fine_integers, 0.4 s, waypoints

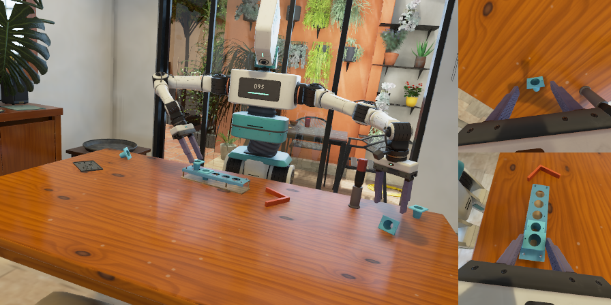R 356 -202 93, 7 56 -82, 99 -12 0, 60. L 495 606 108, -12 9 -99, -59 -81 0, 84. Base. Camera 1725 430 500, -92 -32 -23, -35 93 10
35622,-20165,9331,-20035,-17693,-6252,5994,49527,60619,10810,-29325,9586,2262,8432,0,0,0

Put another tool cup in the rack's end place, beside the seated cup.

35634,-20182,7072,-20057,-17716,-6264,5468,49524,60616,10816,-29325,9587,2264,8432,3,-3,-2
